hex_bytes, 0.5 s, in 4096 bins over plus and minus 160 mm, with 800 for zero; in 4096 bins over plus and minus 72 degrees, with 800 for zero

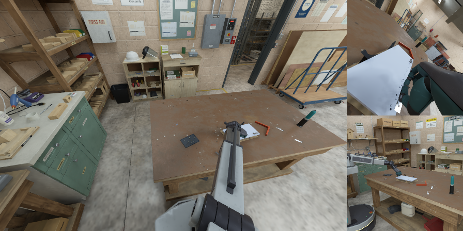R 554 806 617, 13 99 -2, 94 -12 32, 0, tips 18 40 104, 21 52 102, 7 32 73, -8 29 65, -17 31 58. Base. Camera 872, 0 67 74, 100 0 0

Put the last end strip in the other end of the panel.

8017E38747F17C488CFFF80F7F67FF800800800800800800800800800800800800800800800
